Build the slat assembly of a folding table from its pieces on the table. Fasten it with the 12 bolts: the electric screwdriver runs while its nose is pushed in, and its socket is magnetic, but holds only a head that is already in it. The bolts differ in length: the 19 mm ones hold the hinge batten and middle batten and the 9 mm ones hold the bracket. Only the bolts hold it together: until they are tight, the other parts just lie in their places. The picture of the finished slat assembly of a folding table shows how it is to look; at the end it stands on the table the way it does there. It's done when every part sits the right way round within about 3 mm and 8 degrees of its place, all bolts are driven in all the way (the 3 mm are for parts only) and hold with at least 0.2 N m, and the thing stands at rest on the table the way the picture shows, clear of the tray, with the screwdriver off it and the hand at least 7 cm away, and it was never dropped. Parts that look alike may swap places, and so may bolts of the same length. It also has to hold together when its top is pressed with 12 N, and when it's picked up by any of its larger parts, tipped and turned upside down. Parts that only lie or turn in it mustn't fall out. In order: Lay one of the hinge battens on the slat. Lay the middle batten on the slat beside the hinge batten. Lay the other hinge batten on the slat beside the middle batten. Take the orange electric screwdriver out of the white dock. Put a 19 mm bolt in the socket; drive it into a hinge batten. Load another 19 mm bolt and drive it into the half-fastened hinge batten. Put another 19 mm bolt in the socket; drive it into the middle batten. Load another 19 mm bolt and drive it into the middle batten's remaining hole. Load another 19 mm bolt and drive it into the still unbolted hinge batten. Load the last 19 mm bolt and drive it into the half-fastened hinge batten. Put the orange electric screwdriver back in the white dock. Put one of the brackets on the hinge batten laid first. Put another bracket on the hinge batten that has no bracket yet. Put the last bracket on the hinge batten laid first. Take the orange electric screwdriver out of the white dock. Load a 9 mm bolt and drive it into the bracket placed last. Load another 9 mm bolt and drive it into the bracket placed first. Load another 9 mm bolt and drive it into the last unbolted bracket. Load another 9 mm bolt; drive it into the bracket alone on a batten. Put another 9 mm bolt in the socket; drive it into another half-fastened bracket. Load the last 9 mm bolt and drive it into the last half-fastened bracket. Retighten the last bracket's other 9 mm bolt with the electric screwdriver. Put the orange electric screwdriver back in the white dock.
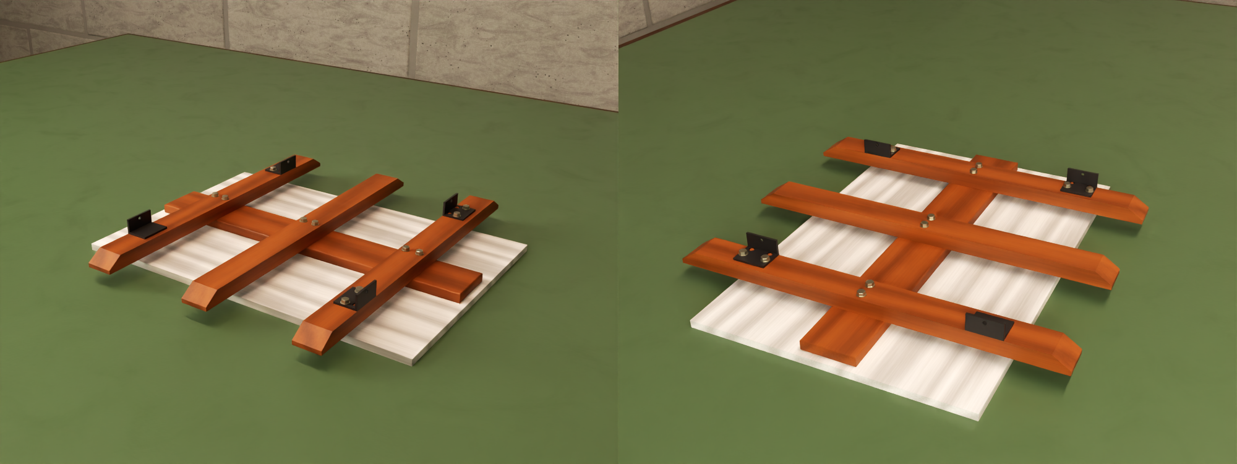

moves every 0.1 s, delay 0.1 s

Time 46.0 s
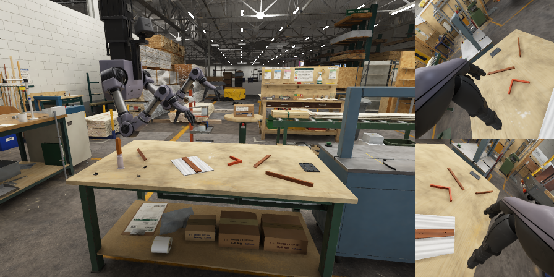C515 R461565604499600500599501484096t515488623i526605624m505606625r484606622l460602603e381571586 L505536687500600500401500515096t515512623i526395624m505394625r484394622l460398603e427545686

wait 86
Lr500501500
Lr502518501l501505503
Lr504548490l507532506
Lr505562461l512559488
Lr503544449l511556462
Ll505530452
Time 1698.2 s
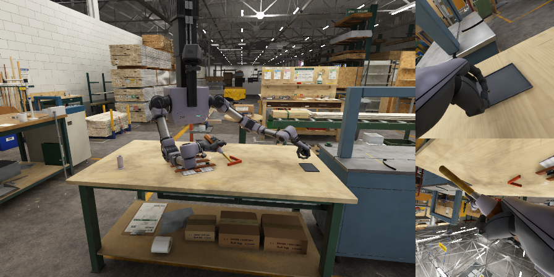C515 R520577555578441520534567566000t535563603i521537568m505536568r489532564l475529562e440613596 L668638637497599484400498507000t516460608i521448609m505457569r488458561l473461555e583590700

Ri498510489m504510489r502512488l501511484 L458494468503516499500
Ri498510489m504510489r502512488l501511485 L458495468503517499500
Ri498510489m504510489r502512488l501511485 L456495470502518499500
Ri498509489m504510490r502512488l501511484 L455496471502517499500
Ri498509489m504510490r502512488l501511484 L457496470502517499500
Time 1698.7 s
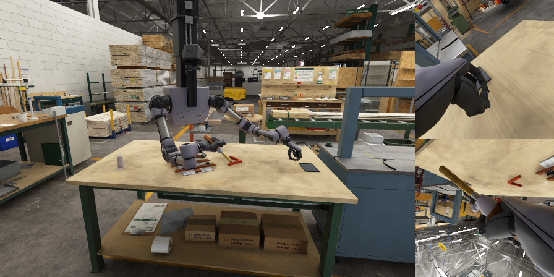C515 R520577555578441520534567566000t535563603i521537568m505536568r489532564l475529562e440613596 L644635620496599491407500537000t516460608i521448609m505457569r488458561l473461555e577595703

Ri498510489m504510490r502512488l501511484 L457496468502517498500
Ri498510489m504510490r502512488l501511484 L458496468502517498500
Ri498510489m504510490r502512488l501511484 L458496469503517499500
Ri498509489m504510489r502512488l501511484 L457496470503517499500
Ri498509489m504510489r502512488l501511484 L456496469502517499500
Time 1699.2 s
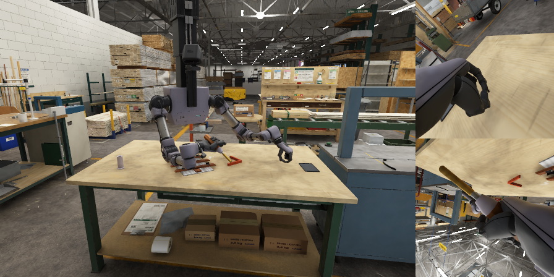C515 R520577555578441519534567566000t535563603i521537568m505536568r489532564l475529562e440613596 L622633604497600496423500563000t516460608i521448609m505457569r488458561l473461555e567608691

Ri498509489m504510489r502512488l501511485 L455496469502516498500
Ri498510489m504510490r502512488l501511485 L457495471502516498500
Ri498510489m504510490r502512488l501511484 L464494476502514499500
Ri498509489m504510490r502512488l501511484 L474495483502510500500
Ri498509489m504510490r502512488l501511484 L486497492501505500500
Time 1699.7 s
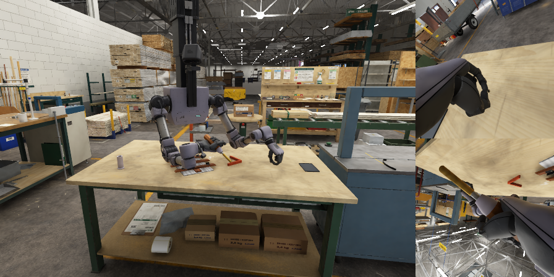C515 R520577555578441519534567566000t535563603i521537568m505536568r489532564l475529562e440613596 L604631592500600500440500580000t516460608i521448609m505457569r488458561l473461555e554616677

Ri498509488m504510490r502512488l501511484
Ri498510488m504510489r502512488l501511484
Ri498510489m504510489r502512488l501511484 L501500500
Ri498510489m504510490r502512488l501511485 Lt501498499
R500498499i498510489m504510490r502512488l501511485 L500498499
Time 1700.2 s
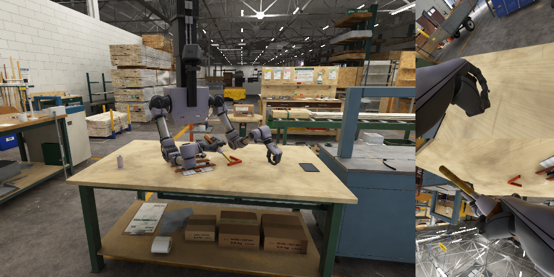C515 R520577555578441520534567566000t535563603i521537568m505536568r489532564l475529562e440613596 L602630591500600500442500581000t516460608i521448609m505457569r488458561l473461555e551617674

R500493500i498510489m504510490r502512488l501511484e500494500 L500494500e500494500
R500486500i498510489m504510490r502512488l501511484e500487500 L500487500e500486500
R501479500i498510489m504510489r502512488l501511484e500479500 L501480500e500479500
R501475499i498510489m504510489r502512488l501511484e500474500 L501476500e500474500
R501470500i498510489m504510490r502512488l501511484e500470500 L500471500e499470500
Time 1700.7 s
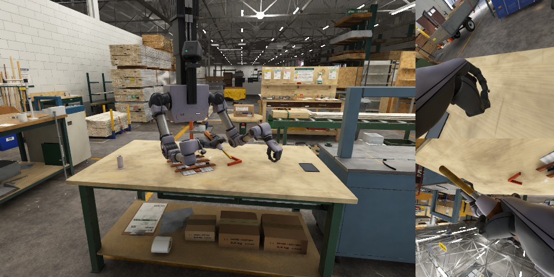C515 R520570555578441519534567566000t535563603i521537568m505536568r489532564l475529562e440608596 L602624591500600500442500581000t516460608i521448609m505457569r488458561l473461555e552613674

R500467500i498510489m504510490r502512488l501511484e499466501 L500467499e499466500
R500464500i498510489m504510490r502512488l501511484e499461501 L500464499e498461500
R500462499i498510489m504510490r502512488l501511484e498456502 L500463500e497456501
R500462500i498510489m504510490r502512488l501511485e498452504 L500462500e495452503
R500464500i498510489m504510489r502512488l501511485e497450505 L500464500e493449503
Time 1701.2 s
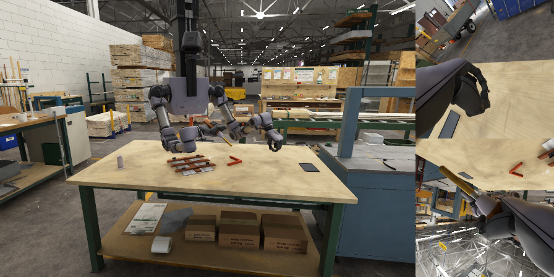C515 R520553555579441520533567566000t535563603i521537568m505536568r489532564l475529562e440594595 L602607591500600500442500581000t516460608i521448609m505457569r488458561l473461555e553599673

R500466500i498510489m504510489r502512488l501511484e496448507 L500467499e490448504
R500470500i498509489m504510489r502512488l501511484e495448508 L500471499e488448505
R500475500i498509489m504510490r502512488l501511484e494451510 L500476499e487451506
R500481500i498510489m504510490r502512488l501511484e494455510 L500481500e487455507
R501487500i498510489m504510490r502512488l501511484e494462510 L500487500e486461507
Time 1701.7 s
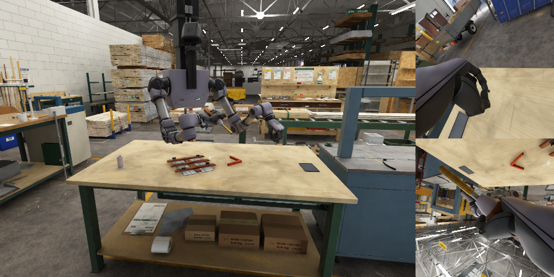C515 R520538555579441520533567566000t535563603i521537568m505536568r489532564l475529562e441581593 L602591591500600500442500581000t516460608i521448609m505457569r488458561l473461555e555586672

Ri498510489m504510490r502512488l501511484e494471510 Le487471506
R500498501i498510489m504510490r502512488l501511484e495479508 Le490479505
Ri498510489m504510489r502512488l501511484
Ri498509489m504510489r502512488l501511485
Ri498509489m504510489r502512488l501511485
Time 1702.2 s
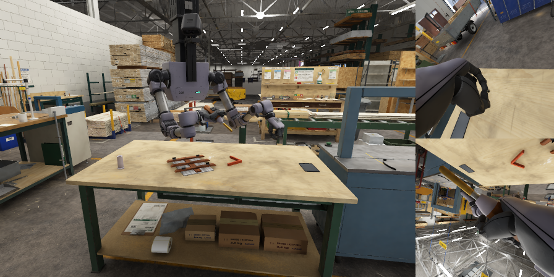C515 R520536555578441520534567566000t535563603i521537568m505536568r489532564l475529562e440571596 L602590591500600500442499581000t516460608i521448609m505457569r488458561l473461555e552576674

Ri498510489m504510490r502512488l501511484 L500498499
Ri498510489m504510490r502512488l501511484
Ri498510489m504510490r502512488l501511484 Lt501498500 B494504505
Ri498509489m504510490r502512488l501511484 B484512515
Ri498509489m504510489r502512488l501511484 B470522527
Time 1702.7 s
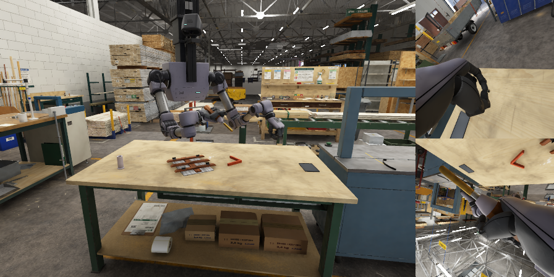C515 R522535558578441521532567567000t535563603i521537568m505536568r489532564l475529562e441572599 L603589595500600500441500580000t516460608i521448609m505457569r488458561l473461555e552576678

Ri498510489m504510489r502512488l501511484 B459530537
Ri498510489m504510490r502512488l501511485 B452534543
Ri498510489m504510490r502512488l501511485 B451535545
Ri498509489m504510490r502512488l501511484 B453534543
Ri498509489m504510489r502512488l501511484 B460529537
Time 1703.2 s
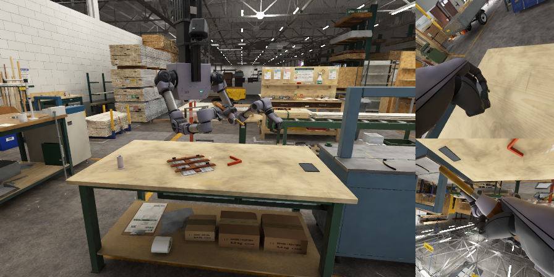C515 R540536593575441531524567571000t535563603i521537568m505536568r489532564l475529562e453572619 L615589640500600500431500572000t516460608i521448609m505457569r488458561l473461555e554576711

Ri498510489m504510489r502512488l501511484 B470522528
Ri498510489m504510490r502512488l501511484 B483512516
Ri498510489m504510490r502512488l501511484
R500498497i498509489m504510490r502512488l501511484
Ri498509489m504510489r502512488l501511484
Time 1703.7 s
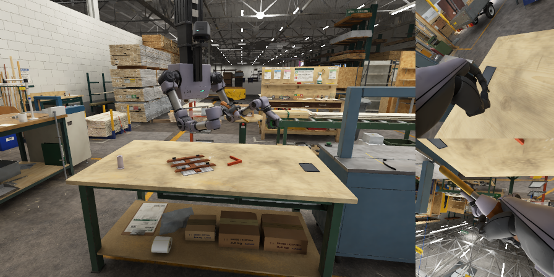C515 R547536612572441536519567572000t535563603i521537568m505536568r489532564l475529562e460572635 L619589665500600500426500567000t516460608i521448609m505457569r488458561l473461555e552576736

Ri498510489m504510489r502512488l501511485
Ri498510489m504510490r502512488l501511485
Ri498510489m504510490r502512488l501511484
Ri498509489m504510490r502512488l501511484
Ri498509489m504510489r502512488l501511484
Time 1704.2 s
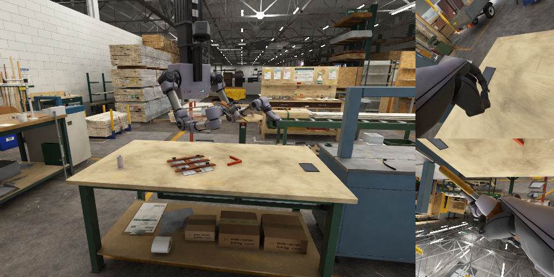C515 R547535611573441536519567572000t535563603i521537568m505536568r489532564l475529562e460572634 L619589664500600500426500567000t516460608i521448609m505457569r488458561l473461555e552576734

Ri498510489m504510489r502512488l501511484
Ri498510489m504510490r502512488l501511484
Ri498510489m504510490r502512488l501511485
Ri498509489m504510490r502512488l501511485
Ri498509489m504510489r502512488l501511484
Ri498509488m504510489r502512488l501511484
Ri498510488m504510489r502512488l501511484
R500502501500500501500i498510489m504510490r502512488l501511484 L498501498499500501500
R499511504502500502500i498510489m504510490r502512488l501511485 L491504492497502503500
R497522507504500504500i498510489m504510490r502512488l501511485 L482508484493504507500
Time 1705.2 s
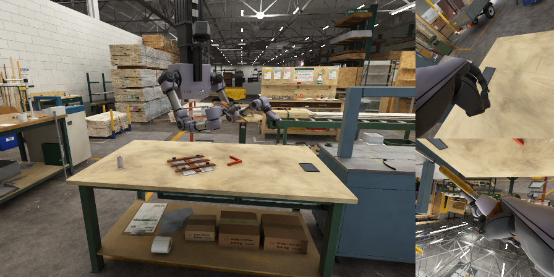C515 R547536611573441536518567572000t535563603i521537568m505536568r489532564l475529562e460572635 L618589663499600499426500567000t516460608i521448609m505457569r488458561l473461555e552576735

R494533512506500506500i498510489m504510490r502512488l501511484 L474514478490505510500
R493540514507500507500i498510489m504510490r502512488l501511484 L469519475488506513500
R493544515508500507500i498510489m504510490r502512488l501511484 L466521473487506514500
R494545513508500507500i498510489m504510489r502512488l501511484 L466520472486507514500
R493543513508500507500i498510489m504510489r502512488l501511484 L468518470486507513500
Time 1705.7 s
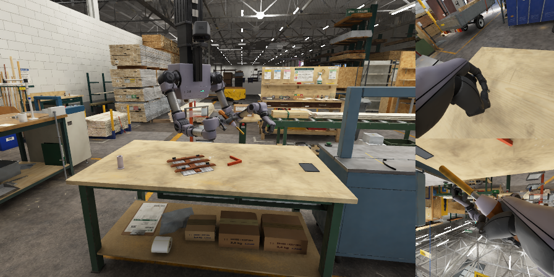C515 R544555617578445529513559580000t535563603i521537568m505536568r489532564l475529562e454577643 L603598651479596482433499574000t516460608i521448609m505457569r488458561l473461555e546579734

R492543514508499507500i498510489m504510489r502512488l501511484 L469518470486507513500
R491543515508499507500i498510489m504510490r502512488l501511484 L467520469486506514500
R493541513507500507500i498510489m504510490r502512488l501511485 L465522470487506514500
R500535507505500505500i498510489m504510490r502512488l501511485 L464522470487506514500
R506526500i498510489m504510490r502512488l501511484 L464522469486507513500
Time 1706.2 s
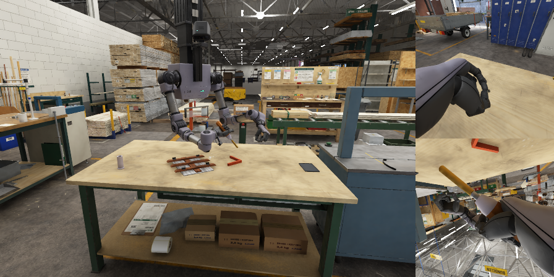C515 R540577624584450522507548587000t535563603i521537568m505536568r489532564l475529562e448581652 L585607634454582465442503581000t516460608i521448609m505457569r488458561l473461555e538582730

R507513498i498510489m504510489r502512488l501511484 L465522468486507513500
R503504498i498510489m504510489r502512488l501511484 L465522467486506513500
R500500500500500502500i498510489m504510489r502512488l501511484 L465522468487506514500
R500499500i498510489m504510490r502512488l501511484 L464522469487506514500
Ri498510489m504510490r502512488l501511485 L464521470487506513500
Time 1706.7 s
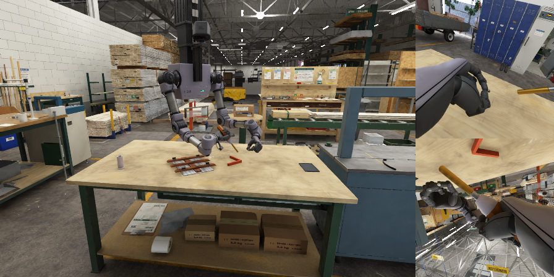C515 R542583624584451521506547588000t535563603i521537568m505536568r489532564l475529562e449581651 L566618617433558455450510586000t516460608i521448609m505457569r488458561l473461555e533582721

Ri498510489m504510490r502512488l501511485 L466518474487506512500
Ri498510489m504510490r502512488l501511484 L470507484491505509500
Ri498509489m504510489r502512488l501511484 L478495495495502505500
Ri498510489m504510489r502512488l501511484 L488492501
Ri498510489m504510489r502512488l501511484
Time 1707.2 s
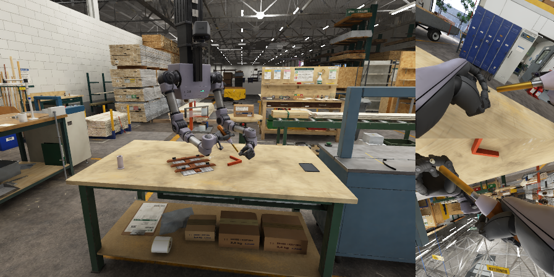C515 R542582623584451521506547588000t535563603i521537568m505536568r489532564l475529562e449581651 L551621609422540452454516588000t516460608i521448609m505457569r488458561l473461555e531581713

Ri498510489m504510490r502512488l501511484
Ri498510489m504510490r502512488l501511485
Ri498510489m504510490r502512488l501511485
Ri498510489m504510490r502512488l501511484
Ri498509489m504510489r502512488l501511484
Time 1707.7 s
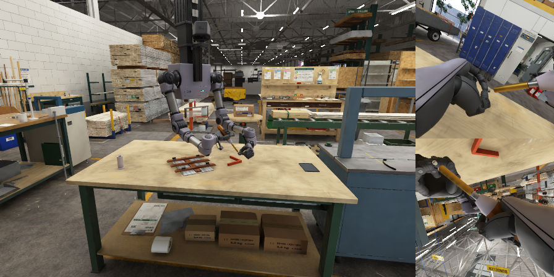C515 R542582623584451521506547588000t535563603i521537568m505536568r489532564l475529562e449581651 L551620609422540452454516588000t516460608i521448609m505457569r488458561l473461555e530581713

Ri498509489m504510489r502512488l501511484
Ri498510489m504510489r502512488l501511484
Ri498510489m504510490r502512488l501511484
Ri498510489m504510490r502512488l501511485
Ri498510489m504510490r502512488l501511485
Ri498510489m504510490r502512488l501511484
Ri498509489m504510489r502512488l501511484
Ri498509489m504510489r502512488l501511484
Ri498510489m504510489r502512488l501511484
Ri498510489m504510490r502512488l501511484
Ri498510489m504510490r502512488l501511485
Ri498510489m504510490r502512488l501511485
Ri498510489m504510490r502512488l501511484
Ri498509489m504510489r502512488l501511484
Ri498509489m504510489r502512488l501511484
Ri498510489m504510489r502512488l501511484
Ri498510489m504510490r502512488l501511484
Ri498510489m504510490r502512488l501511485
Ri498510489m504510490r502512488l501511485
Ri498509489m504510490r502512488l501511484
Ri498509489m504510489r502512488l501511484
Ri498510489m504510489r502512488l501511484
Ri498510489m504510489r502512488l501511484
Ri498510489m504510490r502512488l501511484
Ri498510489m504510490r502512489l501511485
Ri498510489m504510490r502512489l501511485
Ri498509489m504510490r502512488l501511484
Ri498509488m504510489r502512488l501511484
Ri498509488m504510489r502512488l501511484
Ri498510489m504510489r502512488l501511484
Ri498510489m504510490r502512488l501511484
Ri498510489m504510490r502512488l501511484
Ri498510489m504510490r502512488l501511484
Ri498510489m504510490r502512488l501511484
Ri498510489m504510489r502512488l501511485
Ri498510489m504510489r502512488l501511485
Ri498510489m504510489r502512488l501511484
Ri498510489m504510490r502512488l501511484
Ri498510489m504510490r502512488l501511484
Ri498510489m504510490r502512488l501511484
Ri498510489m504510489r502512488l501511484
Ri498510489m504510489r502512488l501511484
Ri498510489m504510489r502512488l501511484
Ri498510489m504510490r502512488l501511485
Ri498510489m504510490r502512488l501511485
Ri498510489m504510490r502512488l501511484
Ri498510489m504510489r502512488l501511484
Ri498510489m504510489r502512488l501511484
Ri498510489m504510489r502512488l501511484
Ri498510489m504510490r502511488l501511484
Ri498510489m504510490r502511488l501511484
Ri498510489m504510490r502512488l501511484
Ri498510489m504510489r502512488l501511485
Ri498510489m504510489r502512488l501511485
Ri498509489m504510489r502512488l501511484
Ri498509489m504510490r502512488l501511484
Ri498510489m504510490r502512488l501511484
Ri498510489m504510490r502512488l501511484
Ri498510489m504510490r502512488l501511484
Ri498510489m504510489r502512488l501511485
Ri498509489m504510489r502512488l501511485
Ri498509489m504510489r502512488l501511484
Ri498510489m504510490r502512488l501511484
Ri498510489m504510490r502512488l501511484 Lt500498500
Ri498510489m504510490r502512488l501511484
Ri498509489m504510490r502512488l501511484
Ri498509489m504510489r502512488l501511484
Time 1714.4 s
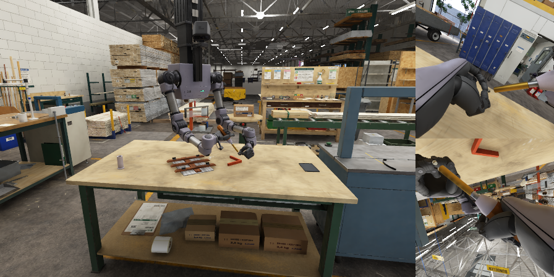C515 R542582623584451521506547588000t535563603i521537568m505536568r489532564l475529562e449581651 L551620609422540452454516588000t516459608i521448609m505457569r488458561l473461555e530581713

Ri498510489m504510489r502512488l501511485
Ri498510489m504510489r502512488l501511485 Lt500498499
Ri498510489m504510490r502512488l501511484
Ri498509489m504510490r502511488l501511484
Ri498509489m504510490r502512488l501511484
Ri498510489m504510490r502512488l501511484
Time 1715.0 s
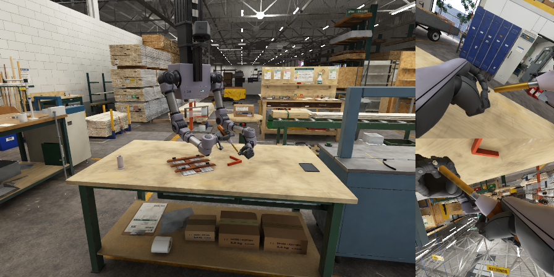C515 R542582623584451521506547588000t535563603i521537568m505536568r489532564l475529562e449581651 L551620609422540452454516588000t516459608i521448609m505457569r488458561l473461555e530581713

R500499499501501500500i498510489m504510489r502512488l501511484 L500500500498501500500
R500499496505506498500i498510489m504510489r502512488l501511485 L499498500489503497500
R500498494508511496500i498509489m504510489r503512488l501511485 L498496500480504494500
R500498496507509497500i498509489m504510490r503512488l501511484 L498495501475505493500
Ri498510489m504510490r503511488l501511484 L499494500475505493500i500505497
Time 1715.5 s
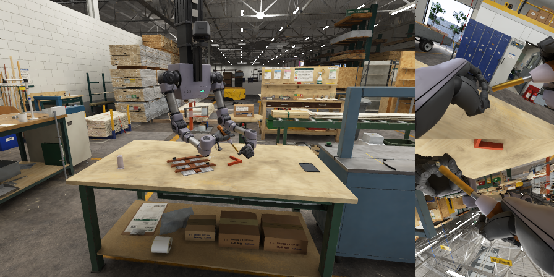C515 R542582621584446509516540590000t535563603i521537568m505536568r489532564l475529562e448581653 L550619609422535448460534585000t516459608i521448609m505457569r488458561l473461555e533580713

Ri498510489m504510490r503512488l501511484 L501495499483503495500
Ri498510489m504510490r503512488l501511484
Ri498509489m504510490r503512488l501511484
Ri498509489m504510489r503512488l501511485
Ri498510489m504510489r503512488l501511485
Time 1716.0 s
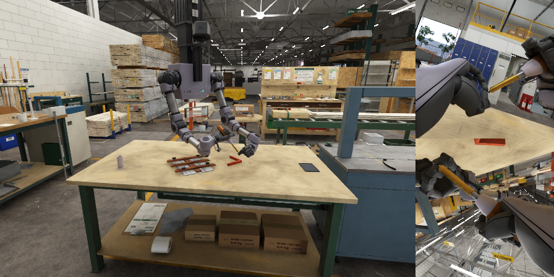C515 R542582621584446507517539591000t535563603i521537568m505536568r489532564l475529562e447582655 L550618609422529445465552578000t516460608i521448609m505457569r488458561l473461555e540577709

Ri498510489m504510489r503512488l501511484
Ri498510489m504510490r503511488l501511484
Ri498509489m504510490r503511488l501511484
Ri498509489m504510490r503512488l501511484 L500500500
Ri498510489m504510490r503512488l501511485
Ri498510489m504510490r503512488l501511485
Ri498510489m504510489r503512488l501511484
Ri498509489m504510489r503512488l501511484 L499500499
Ri498509489m504510489r503512488l501511484 L498500499500499500500
Ri498510489m504510490r503512488l501511484 L497499499t501497499
